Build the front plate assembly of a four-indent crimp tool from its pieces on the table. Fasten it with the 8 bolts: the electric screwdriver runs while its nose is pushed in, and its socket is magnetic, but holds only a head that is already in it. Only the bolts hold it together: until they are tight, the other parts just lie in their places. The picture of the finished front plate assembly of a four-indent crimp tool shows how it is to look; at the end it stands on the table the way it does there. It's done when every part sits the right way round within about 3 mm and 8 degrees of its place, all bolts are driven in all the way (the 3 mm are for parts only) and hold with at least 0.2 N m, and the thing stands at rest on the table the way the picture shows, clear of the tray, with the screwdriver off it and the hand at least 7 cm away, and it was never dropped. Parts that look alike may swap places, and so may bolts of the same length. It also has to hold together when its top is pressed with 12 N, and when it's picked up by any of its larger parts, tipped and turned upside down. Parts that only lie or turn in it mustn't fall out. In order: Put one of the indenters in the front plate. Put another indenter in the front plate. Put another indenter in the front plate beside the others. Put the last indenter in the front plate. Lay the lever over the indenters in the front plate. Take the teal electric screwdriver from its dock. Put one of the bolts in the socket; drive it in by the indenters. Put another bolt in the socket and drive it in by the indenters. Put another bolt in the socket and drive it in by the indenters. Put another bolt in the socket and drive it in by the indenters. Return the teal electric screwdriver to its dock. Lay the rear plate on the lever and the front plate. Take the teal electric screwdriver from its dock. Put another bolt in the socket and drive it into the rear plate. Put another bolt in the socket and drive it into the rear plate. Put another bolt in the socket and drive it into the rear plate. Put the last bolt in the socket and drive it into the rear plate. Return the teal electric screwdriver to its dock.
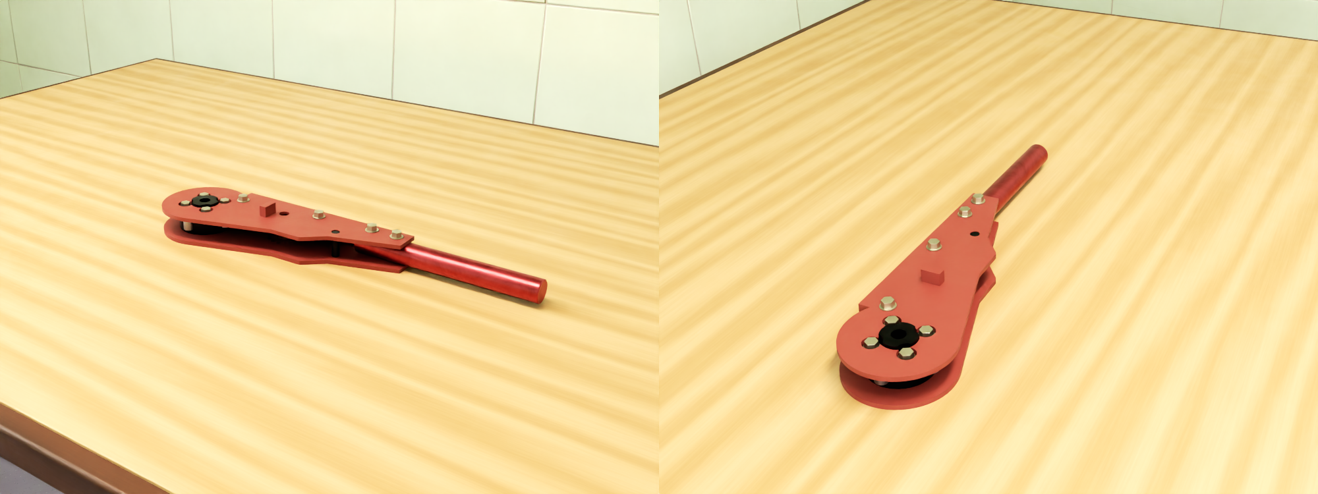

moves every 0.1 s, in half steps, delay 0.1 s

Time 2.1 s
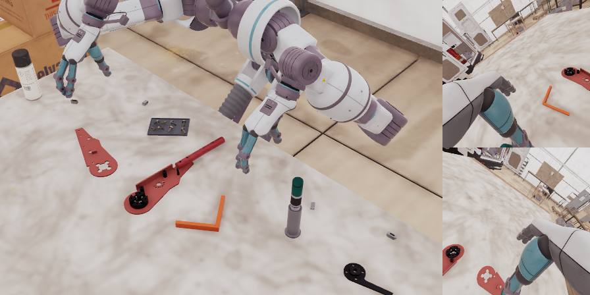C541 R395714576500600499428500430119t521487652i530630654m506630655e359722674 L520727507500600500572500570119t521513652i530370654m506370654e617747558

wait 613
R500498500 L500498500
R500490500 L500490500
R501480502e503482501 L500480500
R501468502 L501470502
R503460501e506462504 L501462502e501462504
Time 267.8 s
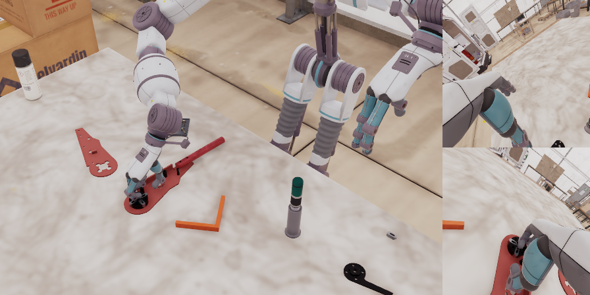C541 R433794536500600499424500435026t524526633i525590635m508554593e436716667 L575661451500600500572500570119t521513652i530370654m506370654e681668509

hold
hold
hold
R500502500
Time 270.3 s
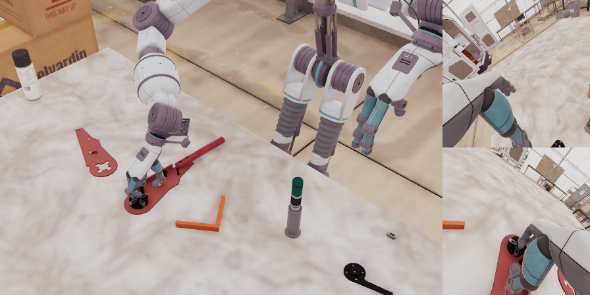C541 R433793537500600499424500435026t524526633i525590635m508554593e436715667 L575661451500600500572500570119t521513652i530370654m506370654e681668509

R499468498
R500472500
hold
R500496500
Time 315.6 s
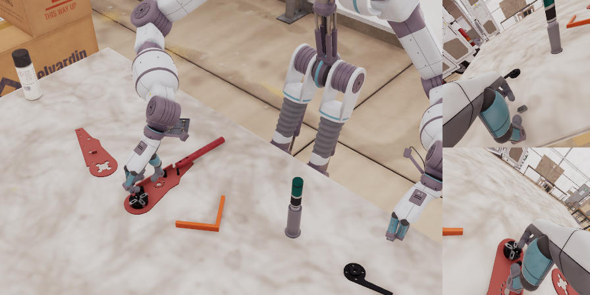C541 R433787536500600499424500435027t524526633i525591635m508554593e435713667 L619793488491600504564502577021t524470632i525413634m509446590e680748609

L489512498516494520500t500497500m500500496
L493516498511496517500t500497500i500503500m500500496
L497518499506498511500t500497500i500503500m500500496
L499518498t500497500i500503500m500500496
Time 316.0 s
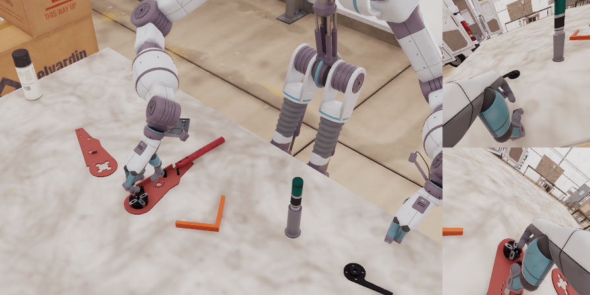C541 R433787536500600499424500435027t524526633i525591635m508554593e435713667 L617796488478597513561503579015t524466632i526417634m509446586e678749608

L499516498t500496499i500503499m500500496e489508500
L500510500i500503499m500500496
Lt500497500i500503500m500499497
L500500500500498500500t500498500i500503500
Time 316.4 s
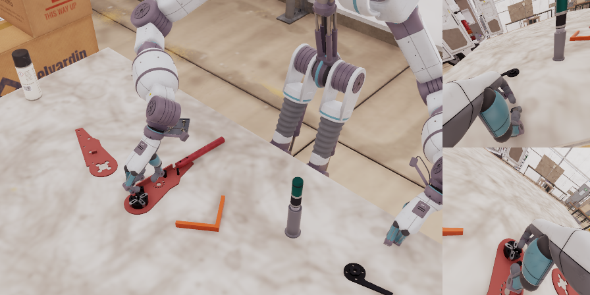C541 R433787536500600499424500435027t524526633i525591635m508554593e435713667 L617798488478597514561503579009t525462631i526420633m509446580e677750608

Li500501500m500498499
Lt500497500i500502500m500499499
Lt500497500i500503500
hold
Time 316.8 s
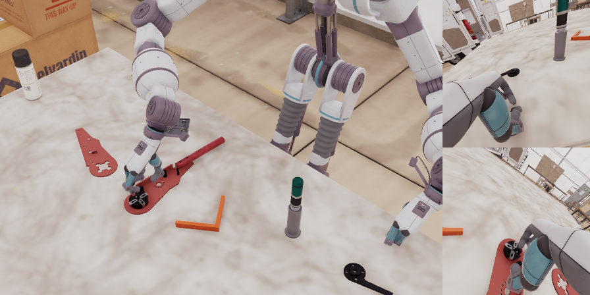C541 R433787536500600499424500435027t524526633i525591635m508554593e435713667 L617798488477596513561503580006t525460632i527423633m509444579e676751608

Lt500497499i500503500
Lt500497499i500503500
hold
Lt500497500i500503500
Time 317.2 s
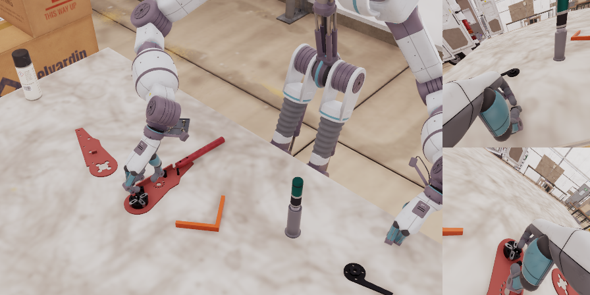C541 R433787536500600499424500435027t524526633i525591635m508554593e435713667 L617798488477596513561503579000t525456631i527427633m509444579e676751608

Lt500497500
Li500503500
Lt500496499
Li500504499
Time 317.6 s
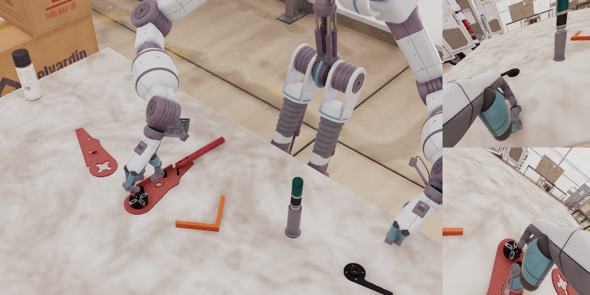C541 R433787536500600499424500435027t524526633i525591635m508554593e435713667 L617798488477596513561503579000t524456632i527428634m509444579e676750608

Lt501495499i501504498
hold
hold
Lt500495498
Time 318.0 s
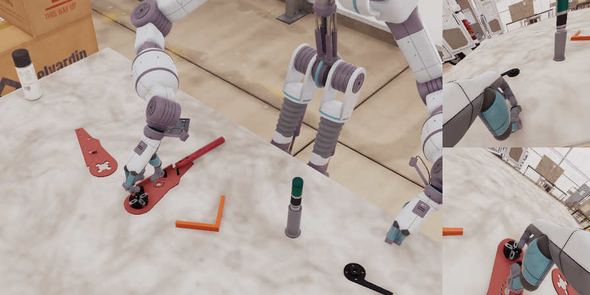C541 R433787536500600499424500435027t524526633i525591635m508554593e435713667 L617798488477596513561503579000t525455632i527428635m509444579e676750608

hold
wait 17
Lt501495498
hold
hold
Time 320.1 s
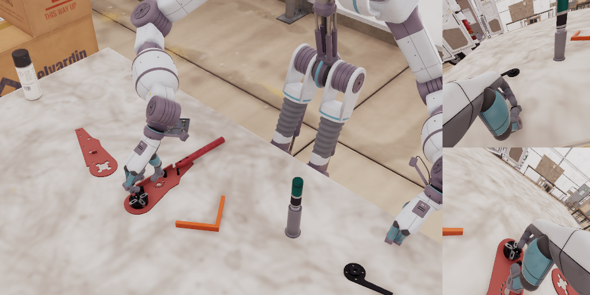C541 R433787536500600499424500435027t524526633i525591635m508554593e435713667 L617798488477596513561503579000t525455632i527428635m509444579e676750608

hold
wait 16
R500492500 L500494500
R502478499e493486498 L500480500
R495464510 L499458498
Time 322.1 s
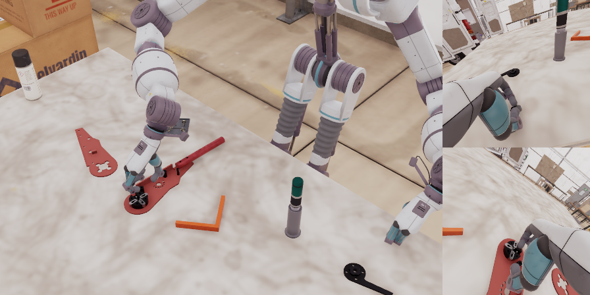C541 R433786536500600499424500435027t524526633i525591635m508554593e434713668 L617797488477596514561503579000t525455633i527428635m509444579e677750608

R486454531 L499436498
R474460561 L492418501
R465470584e479468581 L478404504
R460482598 L461402510502502499500
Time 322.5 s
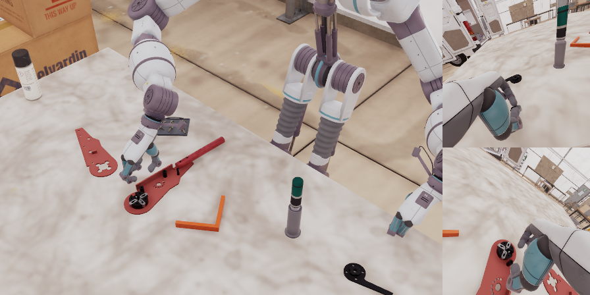C541 R430779542500600499424499435027t524526633i525591635m508554593e431709674 L616786488477597513560503580000t525455633i527428635m509444579e680748607

R457486600 L444408515e501500468
R457486600502500499500 L429414516
R456484598e495456594 L424418518501502502500
R459484599 L424420520
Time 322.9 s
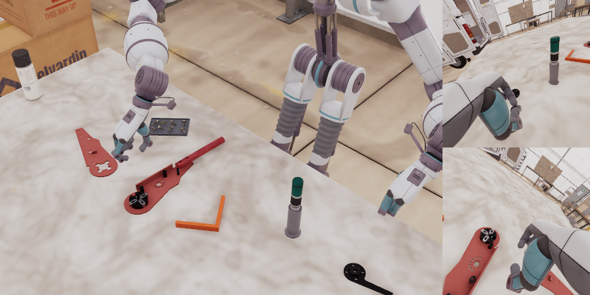C541 R422775562500600499424499435027t524526633i525591635m508554593e429702694 L606767491478597514561503579000t525455633i527428635m509444579e680748601

R457482600 L425422518
R459484599 L425426518500502500500
R456482598e508446589 L419428518e473506429
R458486591 L411436519
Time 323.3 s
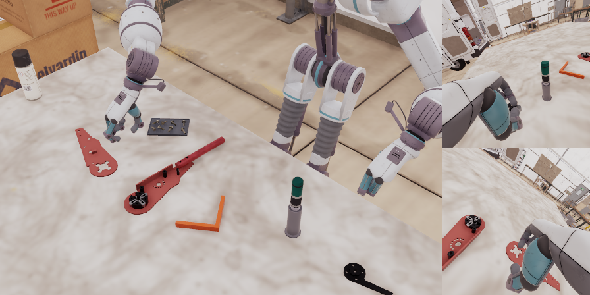C541 R412771585500600499424499435027t524526633i525591635m508554593e429690718 L588749495478597513562503578000t525455633i527428635m509444579e677749586

R463490583 L405444521502502499500
R471492564 L403450522503504501500
R479494546 L402456524501504502500e446508426
R488496526 L400464525
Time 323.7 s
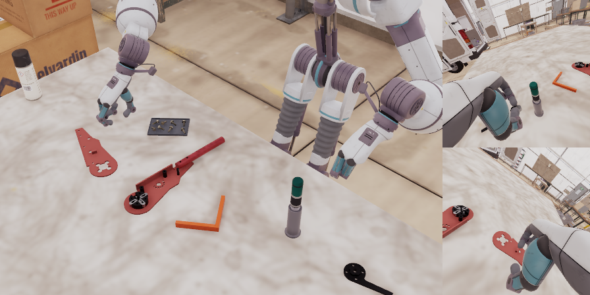C541 R405769601500600500424500435027t524526633i525591635m508554593e432682730 L569738499478596515563503577000t525455633i527428635m509444579e668750570

L396468525
R498500501 L396476525500502500500
L394482525e419512443
L394488525501504502500
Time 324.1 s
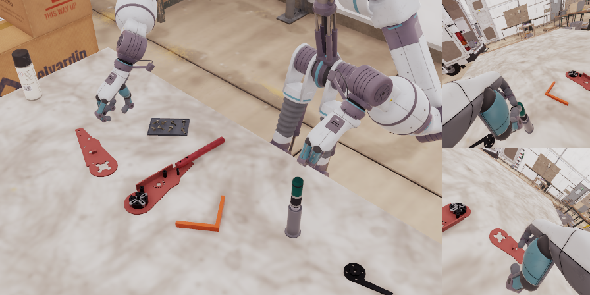C541 R404769603500600500424500435027t524526633i525591635m508554593e432681731 L548732504479597515564503577000t525455633i527428635m509444579e653752556

L394492525
L394496525
L391498529498502501500
L390500527e399512483
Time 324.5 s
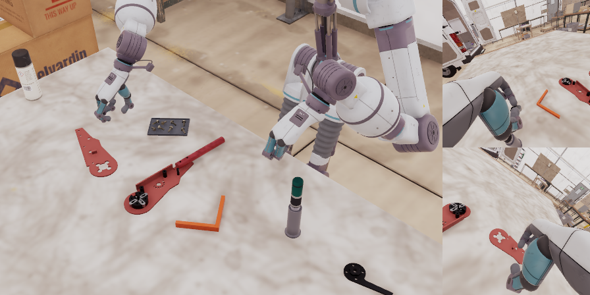C541 R404769603500600500424500435027t524526633i525591635m508554593e432681731 L526731509479596515565502576000t525455633i527428635m509444579e634754548

L389502523501502502500
L391504522501502502500
L393504523
L396510525499502503500
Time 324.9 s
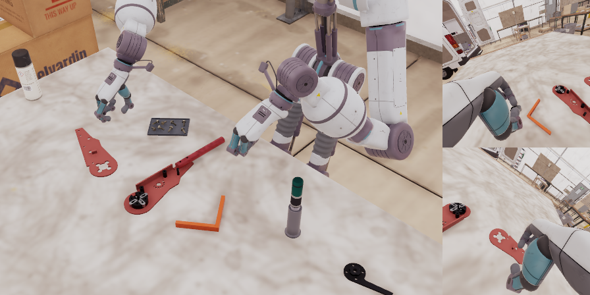C541 R404769603500600500424500435027t524526633i525591635m508554593e432681731 L503731514479597516567502575000t525455633i527428635m509444579e613755545

L394520525499502503500
L394528525
L399534526499502503500
L400538525499502503500
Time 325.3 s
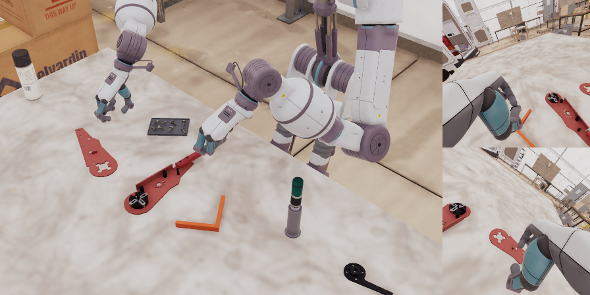C541 R404769603500600500424500435027t524526633i525591635m508554593e432681731 L481735519479597516567503574000t525455633i527428635m509444579e597755547

L403544526
L402546524501502502500e442498518
L407550525e460486490
L412558521499502503500e469484482
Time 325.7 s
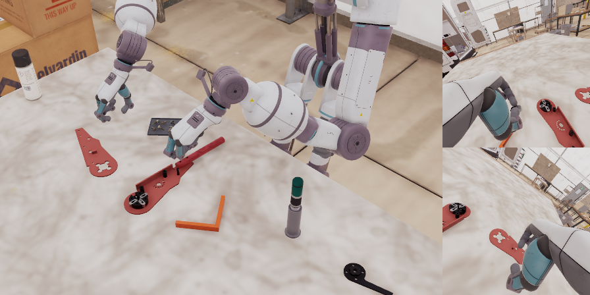C541 R404769603500600500424500435027t524526633i525591635m508554593e432681731 L461744524479596516569502573000t525455633i527428635m509444579e585754549

L419572518e480480476
L424582520e480486486
L428582519e480482480
L429584521501502502500e474486488
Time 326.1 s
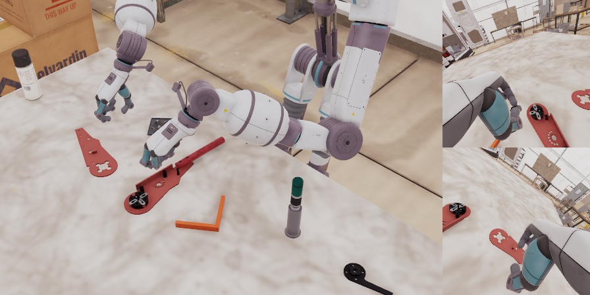C541 R404768603500600500424500435027t524526633i525591635m508554593e432681731 L444758528480597516569503572000t525455633i527428635m509444579e579750545

L429582516e470480484
L431584515e464484496
L436582511
L450578510i500504499
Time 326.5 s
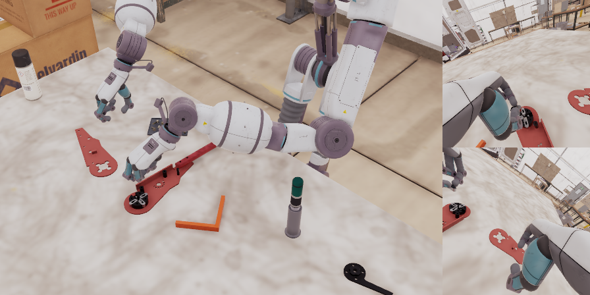C541 R404769603500600500424500435027t524526633i525591635m508554593e432681731 L429775531480597516570503571000t525455633i527428635m509444579e571747544

L472568506
L490558502
L499544498t501494498i501505498
L501528497
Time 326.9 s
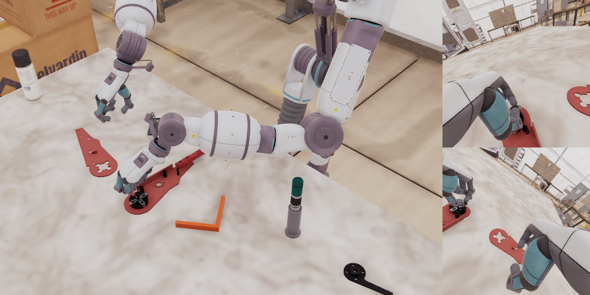C541 R404769603500600500424500435027t524526633i525591635m508554593e432681731 L424788533480597516570503571000t525455633i527428636m509444579e568748548

hold
hold
hold
hold
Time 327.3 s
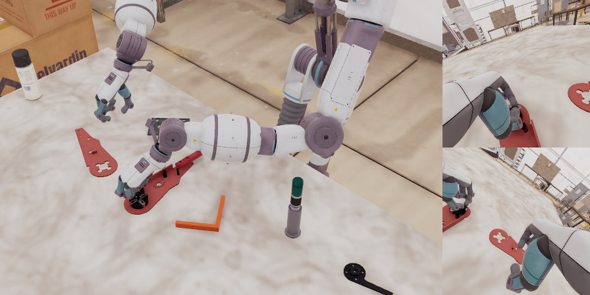C541 R404769603500600500424500435027t524526633i525591635m508554593e432681731 L424790532479596516570503571000t525454633i527428636m509444579e569748549

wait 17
Li501506497
hold
hold
hold
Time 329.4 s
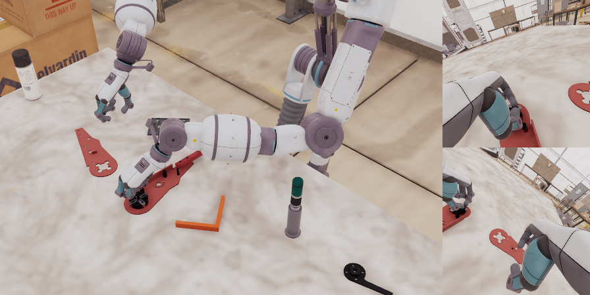C541 R404769603500600500424500435027t524526633i525591635m508554593e432681731 L424790532479596516570503571000t525454633i527428636m509444579e569748549

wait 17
Lt500495497
hold
hold
hold
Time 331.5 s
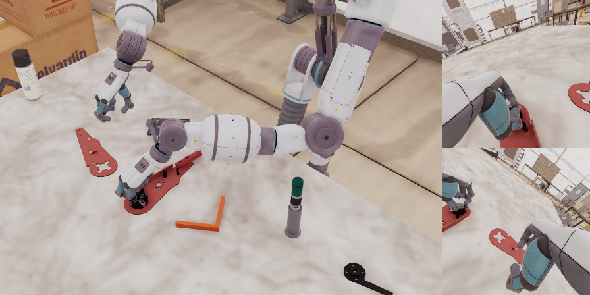C541 R404769603500600500424500435027t524526633i525591635m508554593e432681731 L424790532479596516570503571000t524455633i527428636m509444579e569748549

Lt501494497
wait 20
L500502500500502500500
L503506501504502505500
L506510500510502509500
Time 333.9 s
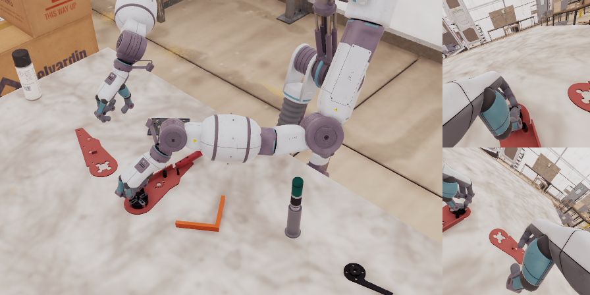C541 R404769603500600500424500435027t524526633i525591635m508554593e432681731 L424790532479596516570503571000t524455633i527428636m509444579e569748549

L508512499515504511500
L507510497512504510500
L504508499507502506500
L500506500503500503500
